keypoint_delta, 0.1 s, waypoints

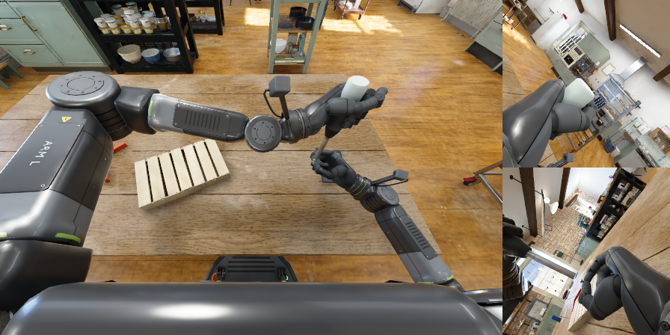R 169 399 268, -97 -22 -9, -9 0 100, 0, tips 18 41 105, 19 53 107, 7 45 63, -10 43 56, -22 42 51. L 237 199 244, 92 -7 -40, -38 15 -91, 0, tips 36 -65 102, 20 -35 71, 5 -34 71, -9 -30 68, -21 -28 67. Base. Head 0 53. Camera 1322, 0 85 53, 100 0 0

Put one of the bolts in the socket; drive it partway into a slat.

R500500501500501495499501504t500505498i501495498m500499500r500500500l501499501 L498512500500500500500500500t497493496i500490482m500490484r499487482l499487480 B500500500 E501500
